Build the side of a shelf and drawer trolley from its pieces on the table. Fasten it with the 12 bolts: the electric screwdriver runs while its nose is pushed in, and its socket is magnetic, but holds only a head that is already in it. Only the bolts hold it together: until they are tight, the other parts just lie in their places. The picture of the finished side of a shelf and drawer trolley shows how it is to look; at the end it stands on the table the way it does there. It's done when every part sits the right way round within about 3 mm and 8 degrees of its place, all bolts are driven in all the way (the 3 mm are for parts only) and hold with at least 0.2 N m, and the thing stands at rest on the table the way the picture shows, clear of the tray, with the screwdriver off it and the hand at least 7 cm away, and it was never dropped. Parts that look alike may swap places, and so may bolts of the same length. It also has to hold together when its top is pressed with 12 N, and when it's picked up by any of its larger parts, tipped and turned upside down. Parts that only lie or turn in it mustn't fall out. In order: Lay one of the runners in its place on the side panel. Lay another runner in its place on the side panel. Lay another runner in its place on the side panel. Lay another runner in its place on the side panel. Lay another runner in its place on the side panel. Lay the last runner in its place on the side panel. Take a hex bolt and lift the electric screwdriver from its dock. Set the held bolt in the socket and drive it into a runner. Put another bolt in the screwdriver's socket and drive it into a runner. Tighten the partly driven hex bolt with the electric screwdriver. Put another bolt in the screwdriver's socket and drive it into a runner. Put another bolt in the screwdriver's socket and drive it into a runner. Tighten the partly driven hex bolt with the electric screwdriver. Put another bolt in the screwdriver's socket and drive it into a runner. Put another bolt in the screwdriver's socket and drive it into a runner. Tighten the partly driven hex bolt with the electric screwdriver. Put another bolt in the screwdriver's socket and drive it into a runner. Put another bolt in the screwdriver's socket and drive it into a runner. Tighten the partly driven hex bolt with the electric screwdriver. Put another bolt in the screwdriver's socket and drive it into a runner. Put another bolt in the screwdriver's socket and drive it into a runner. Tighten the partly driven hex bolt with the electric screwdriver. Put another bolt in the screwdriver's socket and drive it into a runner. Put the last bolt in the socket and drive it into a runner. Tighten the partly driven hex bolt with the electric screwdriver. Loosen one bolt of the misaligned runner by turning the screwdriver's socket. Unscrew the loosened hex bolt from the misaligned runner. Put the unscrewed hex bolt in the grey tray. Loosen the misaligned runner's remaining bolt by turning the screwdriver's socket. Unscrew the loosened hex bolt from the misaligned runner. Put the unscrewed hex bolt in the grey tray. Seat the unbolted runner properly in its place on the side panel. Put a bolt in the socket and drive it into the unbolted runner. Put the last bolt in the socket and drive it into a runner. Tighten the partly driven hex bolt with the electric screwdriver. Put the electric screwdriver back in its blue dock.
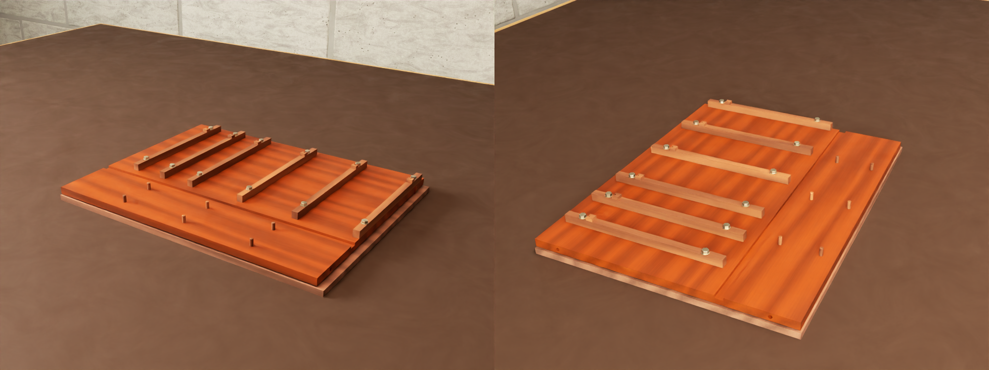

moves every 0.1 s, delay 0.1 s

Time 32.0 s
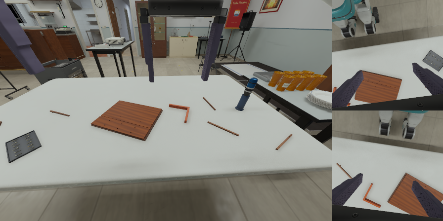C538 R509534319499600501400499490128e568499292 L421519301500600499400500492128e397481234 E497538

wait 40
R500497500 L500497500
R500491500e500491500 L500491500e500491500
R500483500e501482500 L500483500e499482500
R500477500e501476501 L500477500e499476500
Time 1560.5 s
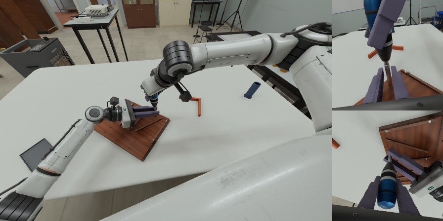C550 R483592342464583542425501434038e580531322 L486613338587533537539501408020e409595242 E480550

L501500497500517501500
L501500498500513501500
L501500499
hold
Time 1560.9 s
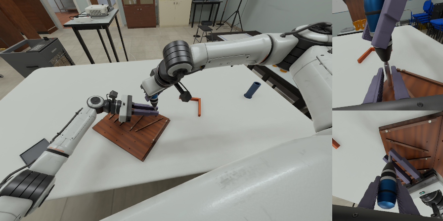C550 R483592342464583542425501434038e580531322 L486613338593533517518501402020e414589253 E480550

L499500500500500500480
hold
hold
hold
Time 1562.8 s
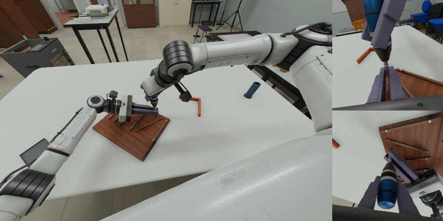C550 R483592342464583542425501434038e580531322 L486613338593533517518501402010e414589253 E480550

hold
hold
hold
hold
hold
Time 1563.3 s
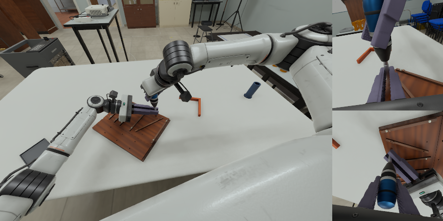C550 R483592342464583542425501434038e580531322 L486613338593533517518501402010e414589253 E480550

hold
hold
hold
hold
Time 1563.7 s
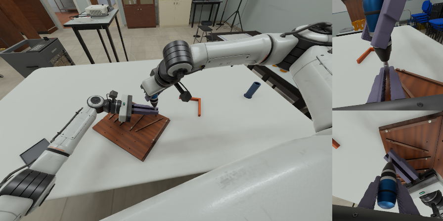C550 R483592342464583542425501434038e580531322 L486613338593533517518501402010e414589253 E480550

hold
hold
hold
hold
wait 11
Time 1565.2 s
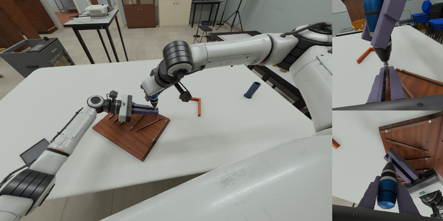C550 R483592342464583542425501434038e580531322 L486613338593533517518501402010e414589253 E480550

hold
hold
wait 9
L500500500500499500500
R501500499500499500500 L500500500500498500500
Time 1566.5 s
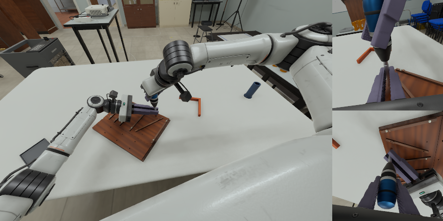C550 R483592342464583542425501434038e580531322 L486613338593534517518501402010e414589253 E480550

R500501499500497500500 L500500500500497500500
R500501500499496499500 L500500501499497500500
R500501500499497499500 L500500501499497500500
R501500499500497499500 L500500500500496500500
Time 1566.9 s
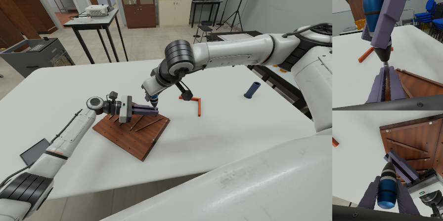C550 R483592342462583540428501431038e581531322 L486613338592534521522501402010e413590252 E480550

R501500499500496499500 L500500500500496500500
R501500499500497499500 L500500500500497499500
R501500500499497499500 L500500500500497499500
R501500500499497499500 L500500501500497500500
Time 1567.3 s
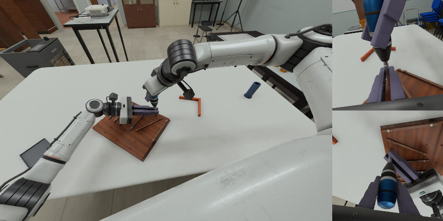C550 R483592342460583539432501427038e583532321 L486613338591533526527502404010e412591249 E480550

R501500500500497499500 L500500501500497500500
R500500499500497499500 L500500501500497500500
R500500499500496499500 L500500501500496500500
R501500499500496499500 L500500501500496500500
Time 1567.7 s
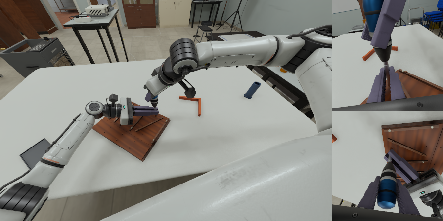C550 R483592342458583537435501424038e584532321 L486613338589534530532501405010e411593247 E480550

R501500499500497499500 L500500500500497500500e495500496
R501500499499497499500 L500500500500497499500
R501500499499497499500 L500500501500497499500
R501500499500497499500 L500500501500497500500
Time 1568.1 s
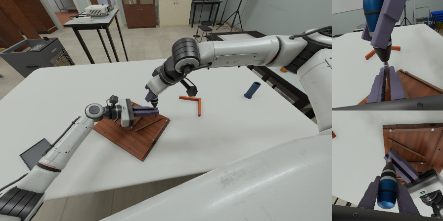C550 R483592342456583534440501420038e586532320 L486613338587533535537501407011e409593244 E480550

R501500499500497499500 L500500501500497500500
R500500499499496499500 L500500501500496499500
R500500499499496499500 L500500501499496499500
R501500499499497499500 L500500501500497500500
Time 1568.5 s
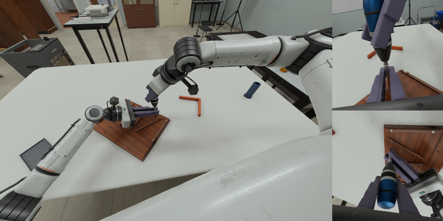C550 R483592341454583532444501417038e587533320 L486613338586533540542501409011e408594242 E480550

R501500499500497499500 L500500501500497500500
R501500499500497499500 L500500500500496500500
R501500499499497499500 L500500500500496500500
R500500500499496499500 L500500500500497500500
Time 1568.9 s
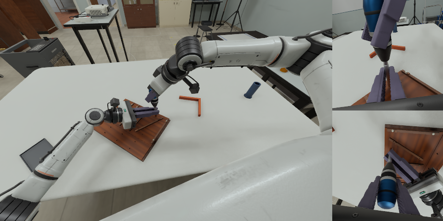C550 R483592341452583530448501415038e588533320 L486613338583534544547502412011e407595240 E480550

R500500500500496499500 L500500500500497499500
R500500499500497499500 L500500500500497499500
R501500499500497499500 L500500500500497500500
R501500499500497499500 L500500500500497500500
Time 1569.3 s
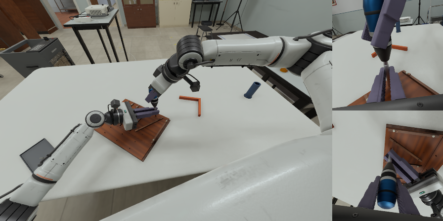C550 R482592341451583527453501412038e588533319 L486613338581533548550501414011e407596238 E480550

R500500500500497499500 L500500500500496500500
R500500499499497499500 L500500500500496500500
R501500499500497499500 L500500500500497500500
R501500499500496499500 L500500500500497500500
